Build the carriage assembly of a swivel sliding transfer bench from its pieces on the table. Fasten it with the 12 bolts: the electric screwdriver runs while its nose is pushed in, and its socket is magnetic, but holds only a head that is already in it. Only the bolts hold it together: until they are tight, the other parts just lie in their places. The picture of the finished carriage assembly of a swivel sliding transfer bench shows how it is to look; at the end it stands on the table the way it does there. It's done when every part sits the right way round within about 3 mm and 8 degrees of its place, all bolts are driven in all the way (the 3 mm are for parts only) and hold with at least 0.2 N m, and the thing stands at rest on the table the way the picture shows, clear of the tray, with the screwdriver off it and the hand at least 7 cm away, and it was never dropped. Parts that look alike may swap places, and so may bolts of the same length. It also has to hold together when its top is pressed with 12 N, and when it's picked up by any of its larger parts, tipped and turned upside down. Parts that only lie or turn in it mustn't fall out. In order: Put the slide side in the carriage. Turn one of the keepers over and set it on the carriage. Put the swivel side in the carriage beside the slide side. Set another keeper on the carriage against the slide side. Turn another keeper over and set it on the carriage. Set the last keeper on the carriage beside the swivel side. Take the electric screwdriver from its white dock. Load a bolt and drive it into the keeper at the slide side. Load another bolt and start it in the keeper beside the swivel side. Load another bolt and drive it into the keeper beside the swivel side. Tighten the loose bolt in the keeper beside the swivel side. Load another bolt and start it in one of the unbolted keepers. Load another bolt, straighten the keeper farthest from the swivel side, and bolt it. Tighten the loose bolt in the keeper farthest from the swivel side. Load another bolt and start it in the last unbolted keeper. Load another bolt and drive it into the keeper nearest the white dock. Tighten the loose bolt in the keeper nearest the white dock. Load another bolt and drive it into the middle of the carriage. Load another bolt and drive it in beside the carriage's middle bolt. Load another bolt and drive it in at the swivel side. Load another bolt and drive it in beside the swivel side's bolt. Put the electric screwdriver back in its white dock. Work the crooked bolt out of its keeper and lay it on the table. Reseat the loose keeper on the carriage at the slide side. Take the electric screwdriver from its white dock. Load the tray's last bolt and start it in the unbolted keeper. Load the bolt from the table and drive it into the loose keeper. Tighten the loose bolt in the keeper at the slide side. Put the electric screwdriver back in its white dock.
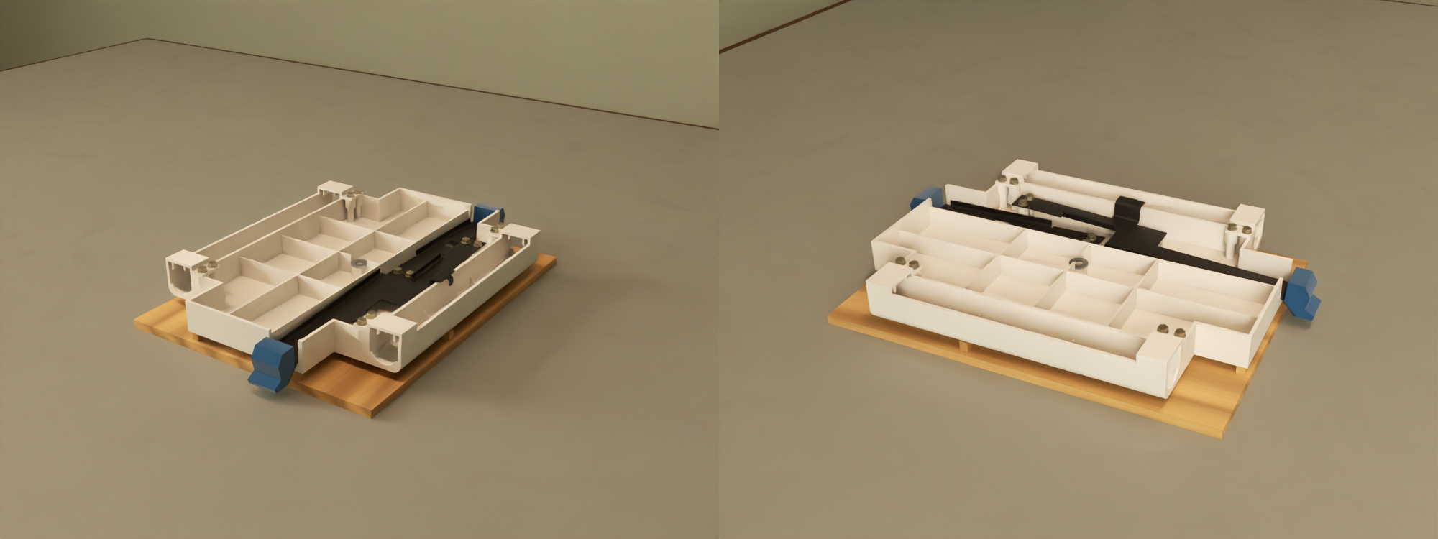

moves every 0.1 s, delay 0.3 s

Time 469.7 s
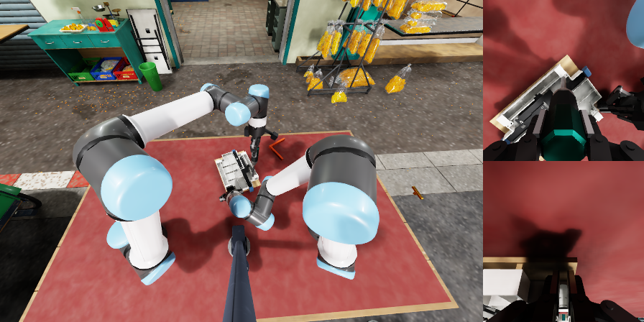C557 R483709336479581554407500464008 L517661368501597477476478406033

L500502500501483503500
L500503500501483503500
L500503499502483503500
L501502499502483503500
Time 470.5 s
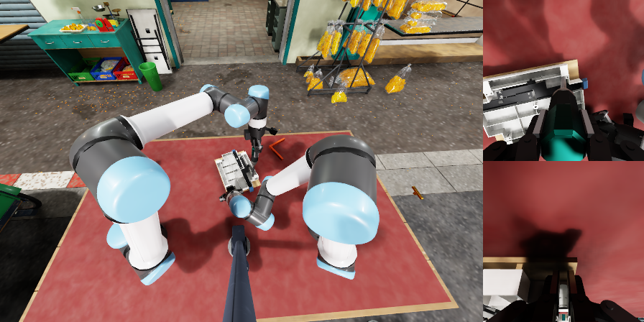C557 R483709336479581554407500464008 L517661368501598479528479406033

L500503500501484503500
L500503500501487502500
L501503499501494501500
L501503499
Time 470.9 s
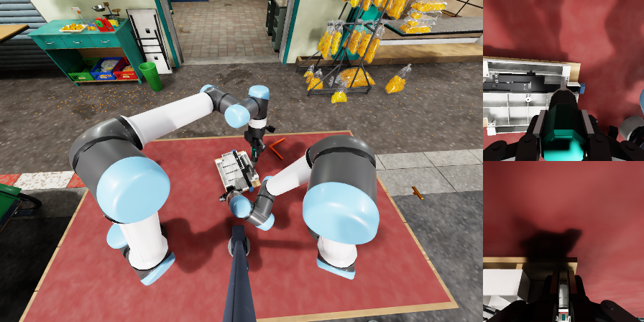C557 R483709336479581554407500464008 L517661368501598479552482416033

hold
L500503500
L500503500501500499500
hold
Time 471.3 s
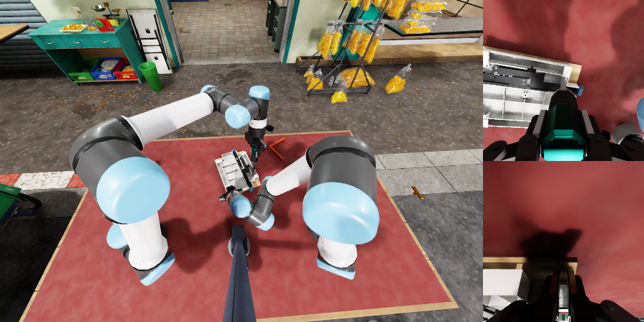C557 R483709336479581554407500464008 L517661368500598480557483419033

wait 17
L500500501
L500497501
L500496501
L500495501
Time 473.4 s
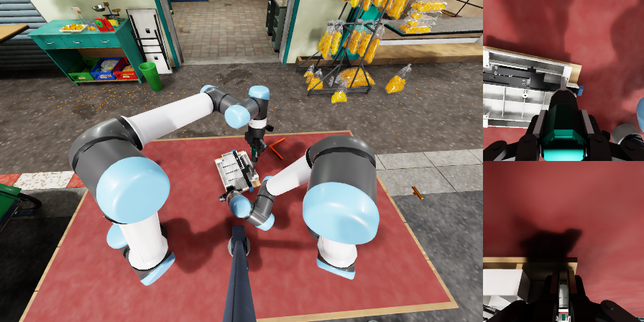C557 R483709336479581554407500464008 L517661368501598480557483420033

L498494500
L495494498
hold
hold
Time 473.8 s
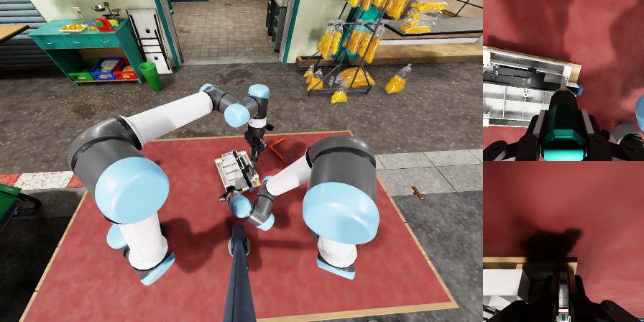C557 R483709336479581554407500464008 L517659368501598480557483419033

hold
hold
hold
hold
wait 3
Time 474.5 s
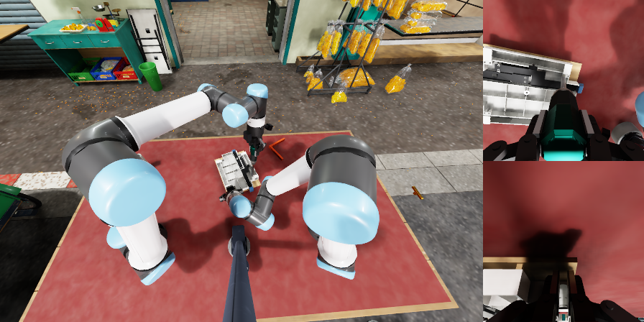C557 R483709336479581554407500464008 L516659367501598481557483419033

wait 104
L500495499
L500489499
L499483501500502500500
L496479503500506499500
R501504501 L493483505500511498500
R501502500 L490491507501515498500
R501498500 L488498508501517498500
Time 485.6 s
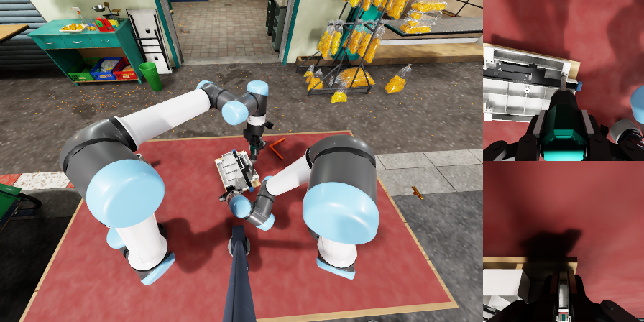C557 R483709336479581554407500464008 L515653368501598481553483417033

R501492500 L488500508501518497500
R500480500 L488500508501518497500
R500468500 L488500508501517497500
R504462503498500500500 L488501508501517498500
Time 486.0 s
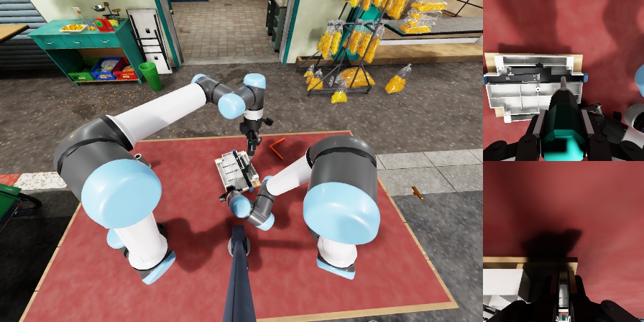C557 R484708336480582554407501464008 L510651371500598483530483406033

R511462507494502499504 L489500508501517498500
R518473512490504497500 L489499508502517497500
R525485518487505495503 L488499509502517497500
R529493520485505495500 L488500508501517498500
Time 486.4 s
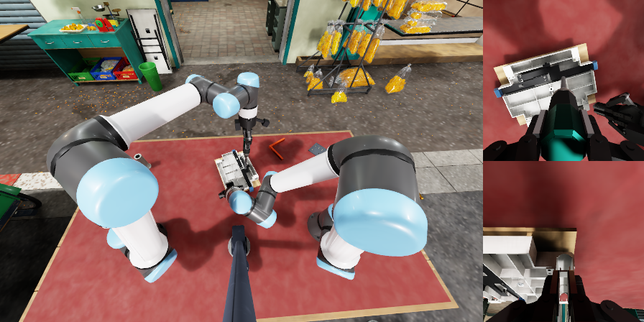C557 R485695337479583552407500464008 L505651374500599484506484401033

R529496520484505495503 L489500508501517498500
R530499521483506495500 L489500508501518498500
R531500521484506495503 L488500508501518498500
R531500521484506495500 L488500508501517498500
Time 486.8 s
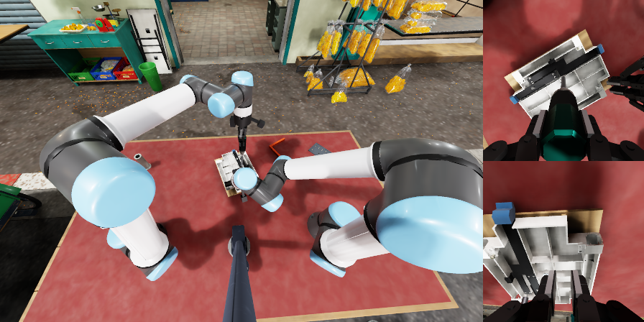C557 R498689345489594533404499471018 L500652378500599487476488404033

R532501521484506495500 L488500508501517498500
R526506518487505496500 L488500508501517498500
R517514513491503497500 L488499508501518498500
R509518507495502498500 L488499508501518499500
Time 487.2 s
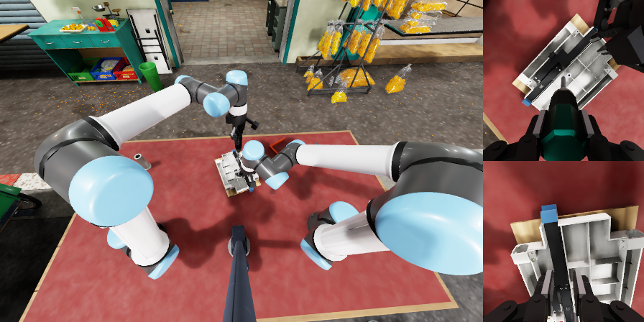C557 R510689353496599513402499479021 L495652382500599489454490412033

R503516502498501498504 L488500508501518499500
R500510501500500499500 L489500508501518498500
R500504500501500500496 L489500507501517498500
L488500507502517499500
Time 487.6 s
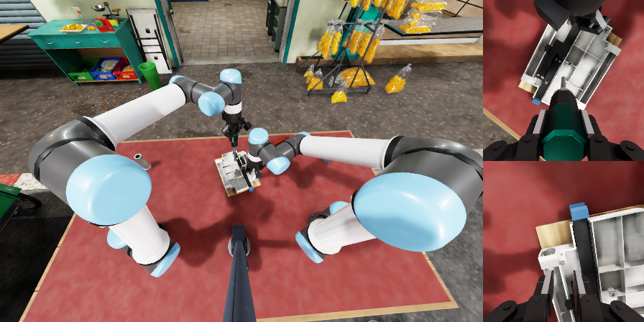C557 R517694358500600500401500484021 L490652385500600491431493428033

R500500500 L488500508502518499500
L489499508501517499500
L488499508501517499500
L488500508501518499500
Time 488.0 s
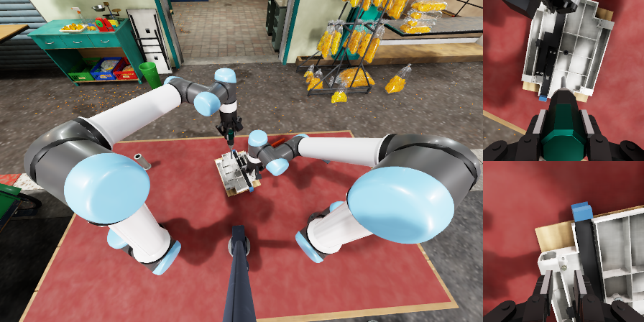C557 R516696358500600501401500484022 L484653389500600493412497452033

L489501508501518499500
L489503508501517499500
L488505508502516498500
L491509506501512499500
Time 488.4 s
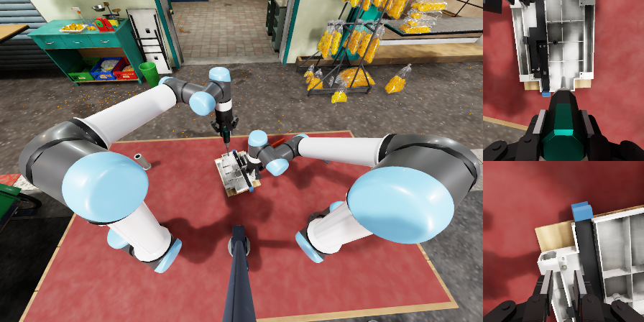C557 R517696358500600501401500484022 L479653392500600495403499477033

L496512503
L499510501500501500500
L500504500
hold
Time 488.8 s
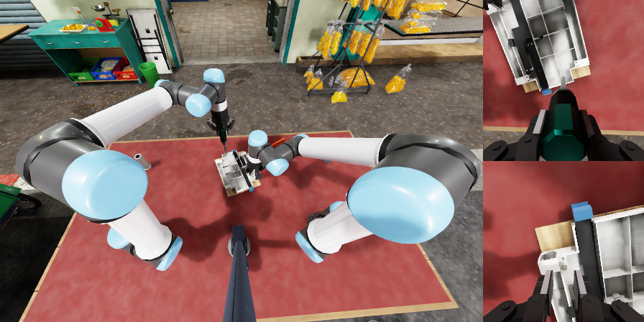C557 R517696358500600501401500484022 L476657395501600496400501494033

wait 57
R500500500500500500503
R500500500499503500503
R499500500498507499503
R499501500497512499495
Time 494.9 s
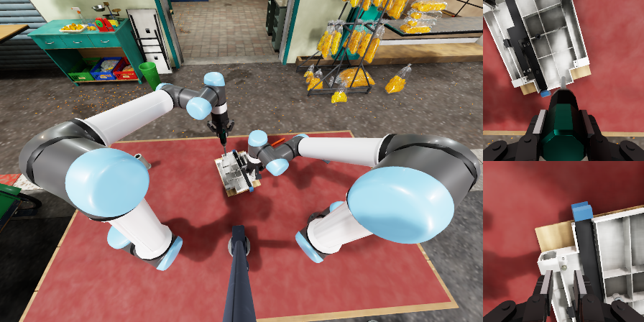C557 R516696358500600501401500484022 L475659395501600496400501494033

R499501501497515499493
R499501500496517499500
R499501500496517499500
R499501500496517499500
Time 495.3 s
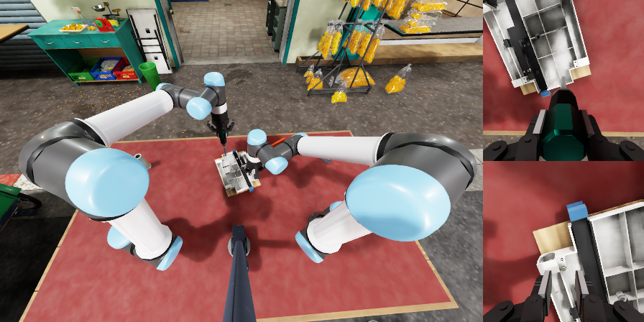C557 R516697358501600498400501498018 L476659395501600496400501494033

R499501500496517499497
R500501500496517499500
R500501500496518499500
R499501500496517499500
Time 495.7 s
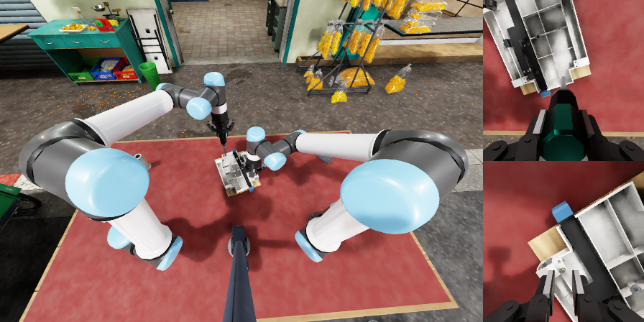C557 R516697358501600491403503523014 L475659395501600496400501494033

R499501500496517499497
R499501500496517498500
R499501500496517498500
R500502500496515499500
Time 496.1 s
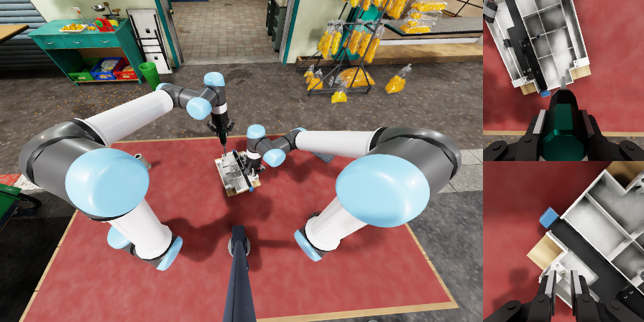C557 R515697358500599485413507548011 L475659395501600496400501494033

R500503500497512500500
R499504500498508500500
R500505500499503500503
hold
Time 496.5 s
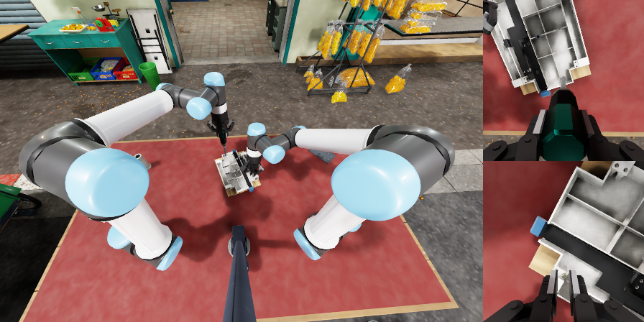C557 R515698358498598479427513567012 L475659395501600496400501494033

R500501500500500500495
hold
hold
hold
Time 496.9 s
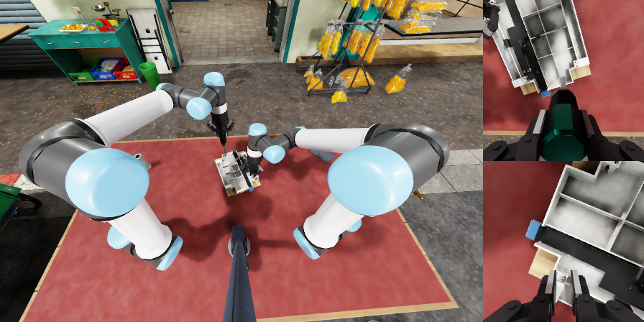C557 R515700358497597478430514570015 L475659395501600496400501494033

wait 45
R500502499
R500503499
R500503499
R500503500
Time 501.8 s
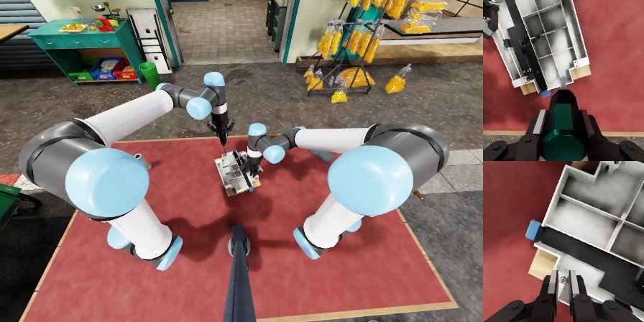C557 R515700358497597478430514570011 L475659395501600496400501494033

hold
hold
R500500500500500500489
hold
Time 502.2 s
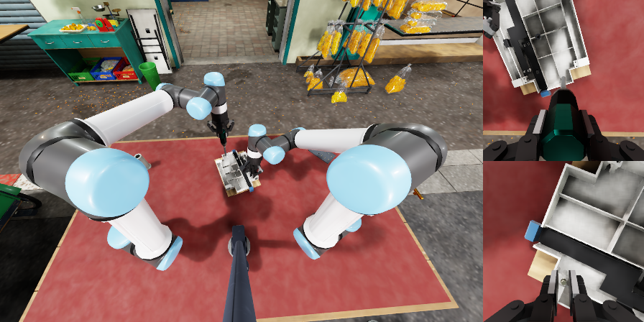C557 R515701358497597478430514570011 L475659395501600496400501494033

R500500500
hold
hold
hold
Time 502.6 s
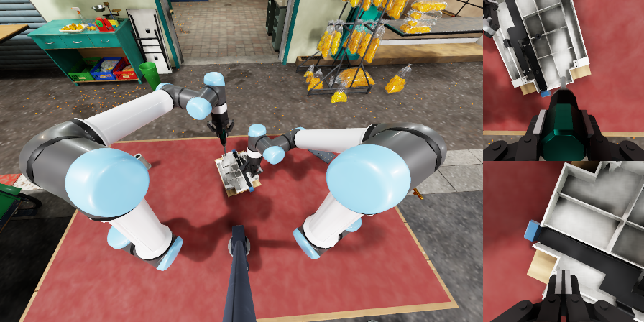C557 R515701358497597478430514570000 L475659395501600496400501494033

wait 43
R500501500500500500514
R500501500500500500505
hold
hold
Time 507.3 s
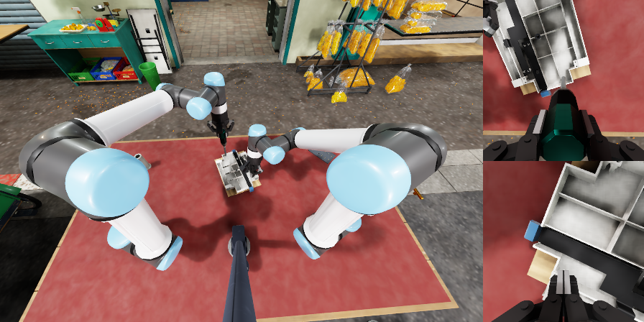C557 R515701358497597478430514570012 L475659395501600496400501494033

hold
hold
R499501500
hold
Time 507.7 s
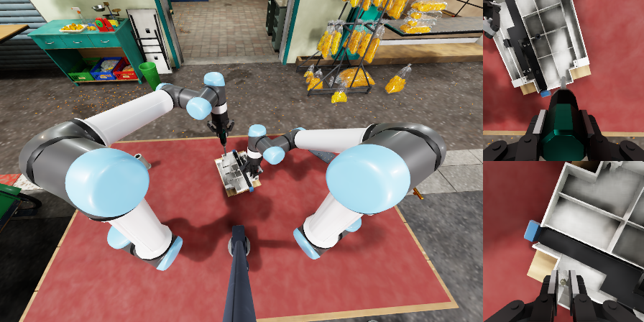C557 R515701358497597478430514570011 L475659395501600496400501494033

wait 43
R500500499
R501500499
hold
hold
hold
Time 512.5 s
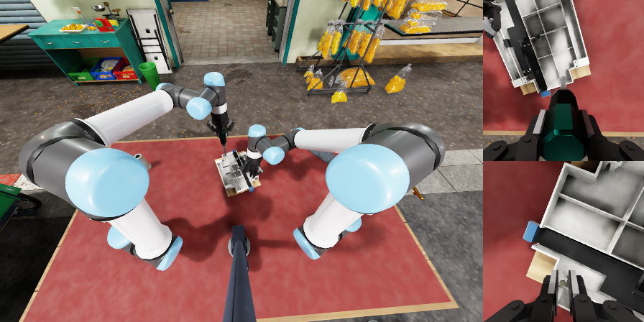C557 R515701357497597478430514570011 L475659395501600496400501494033

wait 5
R500500500500500500489
hold
hold
hold
hold
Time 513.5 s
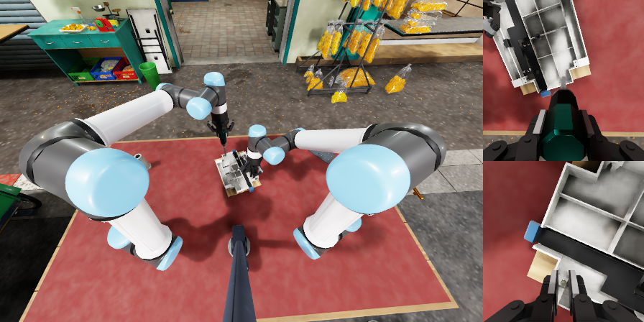C557 R515701357497597478430514570005 L475659395501600496400501494033

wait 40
R500501500
R500503499
R500504499
R500505499
R500505499500498500500
R500505499500491502500
R501505498501484504500
R501505498501482504500
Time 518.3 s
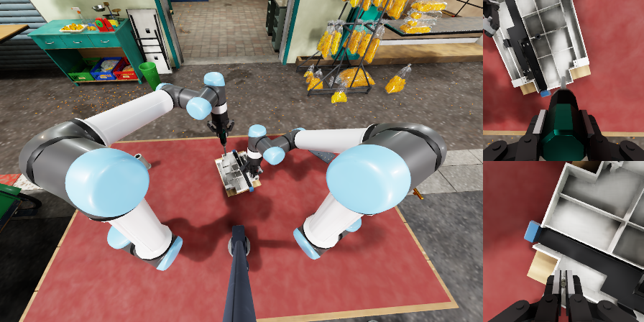C557 R515701358497597478430514570004 L475659395501600496400501494033

R501505498500483503500
R501506498499491502500
R500505498499497501500
hold
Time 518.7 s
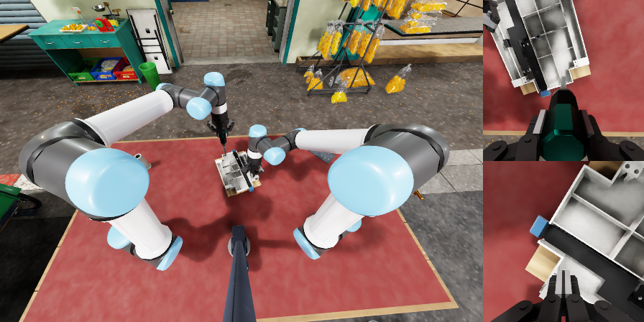C557 R516701357497598479414509551000 L475659395501600496400501494033

hold
hold
hold
hold
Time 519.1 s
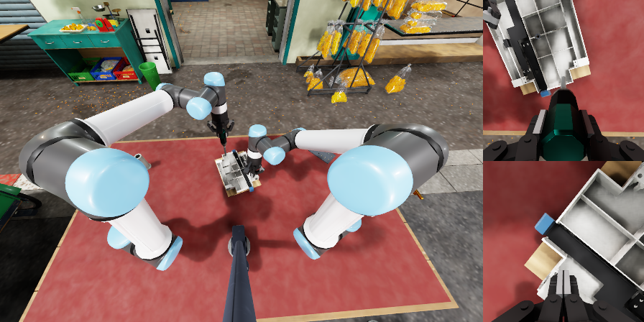C557 R516701357497598478413508549000 L475659395501600496400501494033

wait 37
R500504499
R500501499
R500498499500500500500
hold
R500499500500500500512
hold
hold
hold
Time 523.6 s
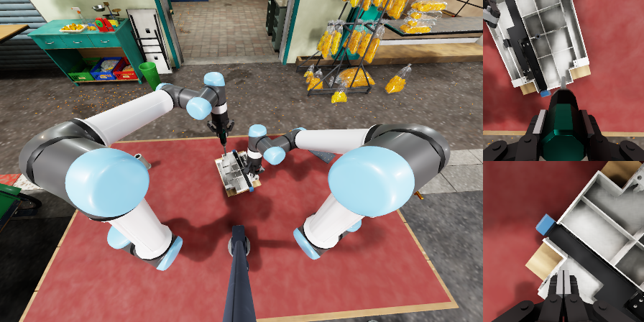C557 R516700357497598478413508549000 L475659395501600496400501494033

hold
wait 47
R500497501 L500496500
R501491502 L501489500
R502485504500501501500 L505485498500503500500
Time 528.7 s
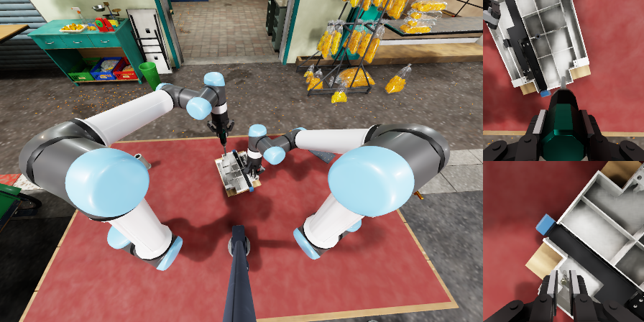C557 R516700357497598478413508549012 L475659395501600496400501494033

R503480505499504503500 L513485493498509499500
R504482505497507505505 L520489489497514499500
R504489504496511508500 L524494487496516499500
R505497502496513509500 L525499486496517499500
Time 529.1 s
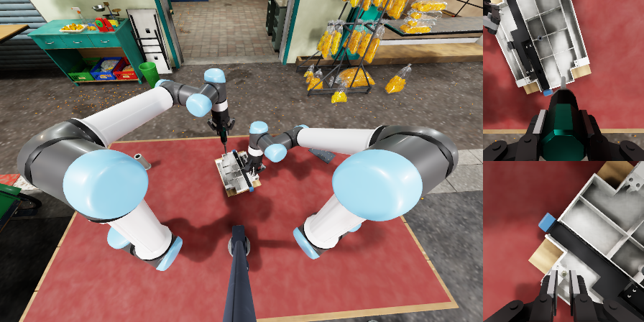C557 R517694359494597478414507551012 L478654394502600495400502500033

R506500500495514510500 L527499485496518499500
R505500500495514511500 L527499485496518499500
R505500501495514511500 L526499486496518498500
R506499501495514510500 L526499486495519498500
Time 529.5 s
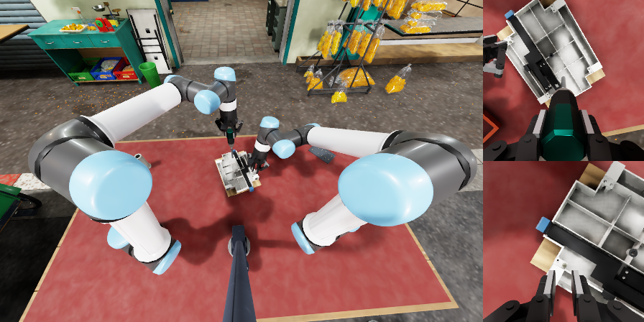C557 R519691360475593474426499568017 L491652387500599489404504529033

R506499501495513510500 L525499486496518498500
R506499501494513511505 L526499484496518499500
R507500501493513510500 L525499484496518499500
R507500501493513510497 L526499484496518499500
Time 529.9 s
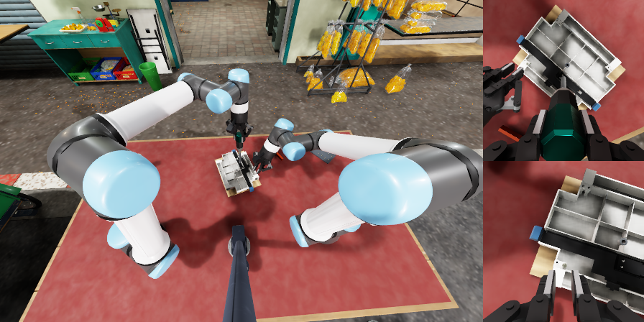C557 R521691360457587475441494580017 L501652381499599484415508552033

R506500501493512510500 L525499485496517498500
R506500501492512510500 L523500485496516498500
R506499501491511511500 L519503487496514499500
R506499501491511511503 L514506490497510499500
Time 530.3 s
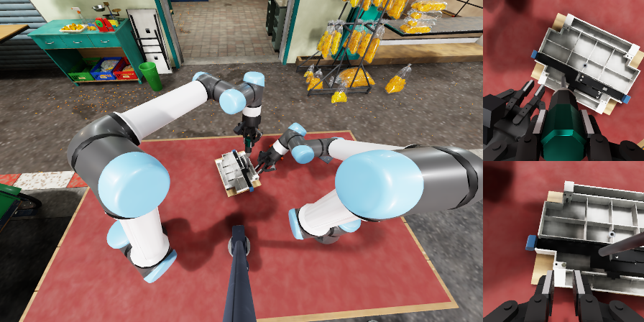C557 R524691361438575476460496592020 L513652373495598479434513574033

R506499501491511510500 L506511493498505500500
R506499500490510511500 L502511495
R505498501490510511500 L500510497
R506499501490510510500 L500506498
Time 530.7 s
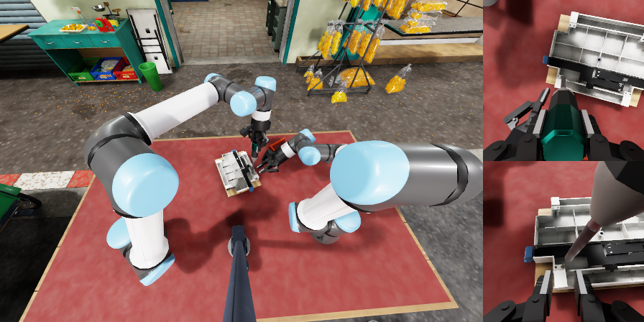C557 R527690361425562479475503597023 L518655369493597476444516581033

R506499502490510510500
R506500502491508510503
R505500501492507508500
R503500500495504505500
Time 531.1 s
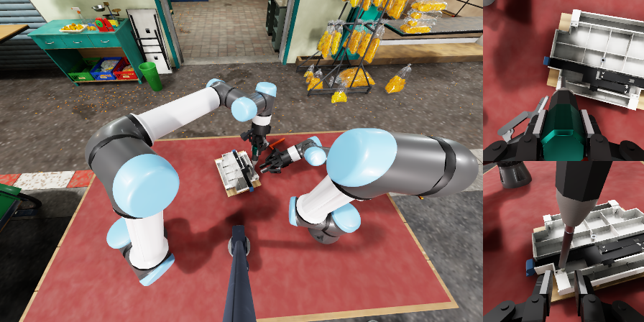C557 R530690362413546484489514598023 L518659368493597476444516581033

R501500500
hold
R500500500500500500500
R500500500
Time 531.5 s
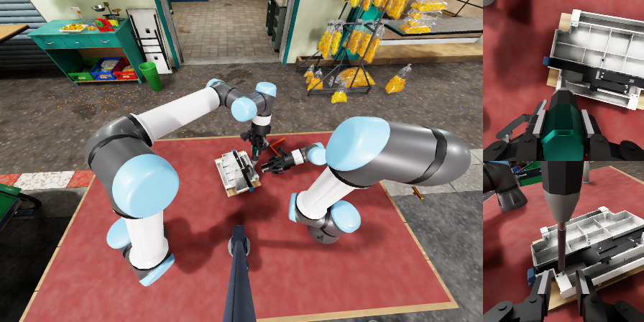C557 R531690362408537487494521598026 L518659368493597476444516581033

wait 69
L501500501
L502501502
L502501502
hold
hold
